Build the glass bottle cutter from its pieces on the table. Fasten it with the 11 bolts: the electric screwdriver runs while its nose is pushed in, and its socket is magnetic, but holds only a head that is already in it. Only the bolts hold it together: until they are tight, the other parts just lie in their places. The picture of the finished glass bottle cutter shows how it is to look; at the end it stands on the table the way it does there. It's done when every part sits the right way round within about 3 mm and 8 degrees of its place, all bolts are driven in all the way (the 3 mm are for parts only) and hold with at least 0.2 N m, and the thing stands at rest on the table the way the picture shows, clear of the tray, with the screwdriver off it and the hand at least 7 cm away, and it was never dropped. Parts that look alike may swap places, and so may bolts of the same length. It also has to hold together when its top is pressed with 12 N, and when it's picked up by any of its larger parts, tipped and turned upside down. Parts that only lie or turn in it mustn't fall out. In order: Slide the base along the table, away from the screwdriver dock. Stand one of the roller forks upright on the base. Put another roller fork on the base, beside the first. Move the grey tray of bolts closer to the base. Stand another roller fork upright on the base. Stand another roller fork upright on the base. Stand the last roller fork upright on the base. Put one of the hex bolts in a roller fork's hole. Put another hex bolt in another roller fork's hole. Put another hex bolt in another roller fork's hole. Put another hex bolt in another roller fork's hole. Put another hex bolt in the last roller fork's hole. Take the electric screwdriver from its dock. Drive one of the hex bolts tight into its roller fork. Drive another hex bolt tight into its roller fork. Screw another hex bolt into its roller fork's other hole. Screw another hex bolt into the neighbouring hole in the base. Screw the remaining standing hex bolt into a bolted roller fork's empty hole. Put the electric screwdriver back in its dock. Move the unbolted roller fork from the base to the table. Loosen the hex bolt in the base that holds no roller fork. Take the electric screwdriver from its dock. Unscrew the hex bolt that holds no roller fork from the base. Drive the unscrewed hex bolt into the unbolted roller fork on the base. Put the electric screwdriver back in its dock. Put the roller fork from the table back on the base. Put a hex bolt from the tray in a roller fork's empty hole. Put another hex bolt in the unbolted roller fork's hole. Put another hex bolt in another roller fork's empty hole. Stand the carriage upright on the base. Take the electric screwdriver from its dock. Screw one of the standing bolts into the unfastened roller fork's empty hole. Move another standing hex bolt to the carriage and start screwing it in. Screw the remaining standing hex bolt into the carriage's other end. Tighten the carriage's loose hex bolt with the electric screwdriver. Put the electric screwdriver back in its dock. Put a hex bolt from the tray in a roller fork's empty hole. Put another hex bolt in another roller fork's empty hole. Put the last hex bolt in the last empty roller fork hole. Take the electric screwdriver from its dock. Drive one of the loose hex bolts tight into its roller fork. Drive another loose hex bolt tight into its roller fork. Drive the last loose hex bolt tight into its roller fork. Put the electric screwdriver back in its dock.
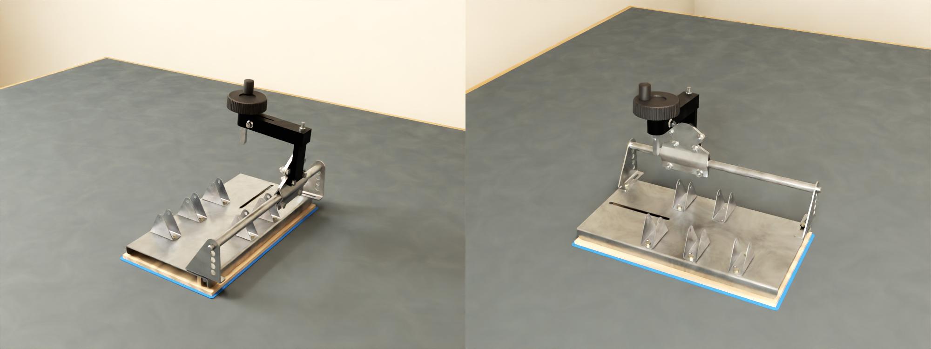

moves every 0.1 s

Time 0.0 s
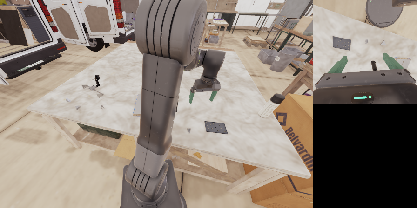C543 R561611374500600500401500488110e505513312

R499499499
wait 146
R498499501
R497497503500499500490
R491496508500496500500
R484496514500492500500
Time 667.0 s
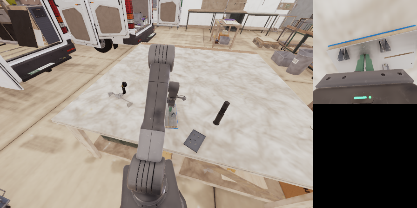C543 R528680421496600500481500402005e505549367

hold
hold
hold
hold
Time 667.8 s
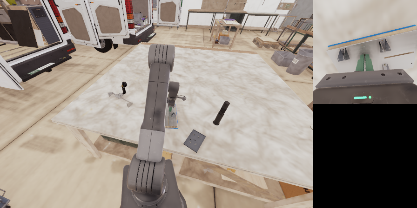C543 R528680421496600500481500402004e505549367

R500500499
R500503499
R499505499
R499507499
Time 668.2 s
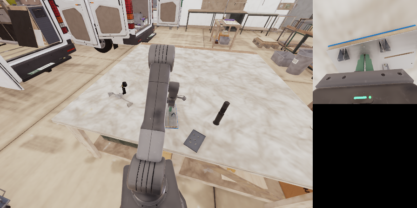C543 R528680421496600501481500402004e505549368

hold
hold
R499507499
hold
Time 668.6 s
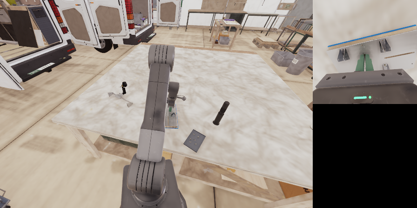C543 R528680421497600501481500402005e505549368

hold
hold
R499507499500498500500
R499508499500495500500
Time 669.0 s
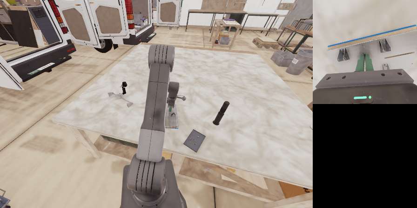C543 R528680421497600501481500402005e505549368

R499507498500492500500
R499507498500490500500
R499507498500489500500
R499508498500489500500
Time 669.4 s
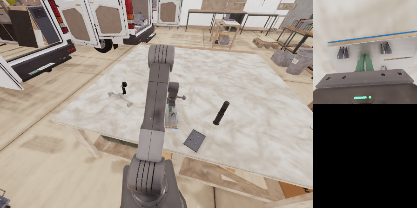C543 R528680421497600500493500400005e505549368

R499508498500490501500
R499508498500490501500
R499507499499490501500
R499508498499489500500
